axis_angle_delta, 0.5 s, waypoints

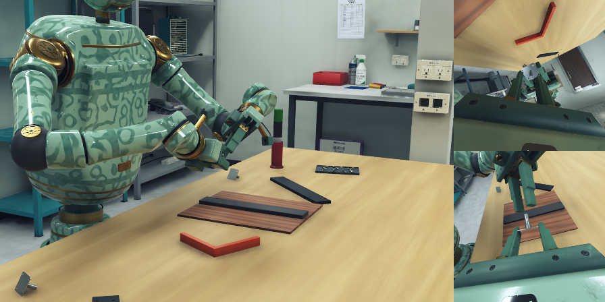R 478 -76 167, 3 87 -50, 100 -3 1, 37. L 479 -22 190, -3 -86 -52, 74 -37 57, 26. Base. Camera 1169 -1409 502, -44 88 -20, 89 45 2

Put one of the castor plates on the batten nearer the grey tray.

right position: 0.0 0.0 0.0; gripper: 2.7
left position: -0.1 -0.7 0.4; rotation: -0.02 -0.86 -0.52 44.3
